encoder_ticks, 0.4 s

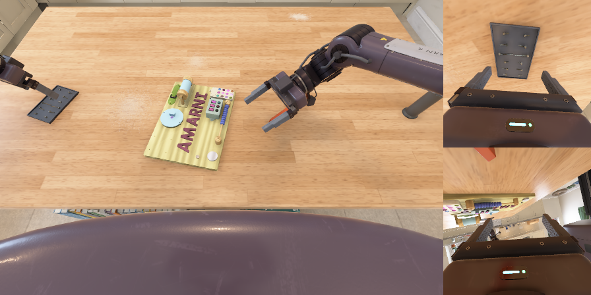R joints 88 48 -104 85 -52 59 -145, 469 -101 99, -36 80 -48, -93 -33 14, 109. L joints 95 48 -129 26 -61 41 60, 592 600 60, 24 -9 -97, 35 94 0, 110. Torso joints 621. Base. Head 0 62. Camera 121 1 552, 46 0 -89, 0 -100 0
3050,2593,860,3011,1461,2718,398,109,3135,2589,583,2345,1353,2518,2733,110,621,0,0,2048,2047,2754

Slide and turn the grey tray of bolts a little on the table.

3050,2592,860,3010,1461,2719,397,109,3111,2649,664,2439,1369,2423,2749,110,621,0,0,2048,2048,2752
